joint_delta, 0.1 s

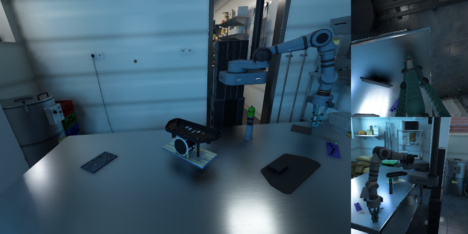R joints -39 -27 66 100 -3 16 -148, 328 435 15, 0 0 -100, -50 86 0, 13. Torso joints 827. Base. Camera 1286 -502 512, -93 3 -37, 5 100 -5

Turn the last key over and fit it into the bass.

R500499494504499503502491
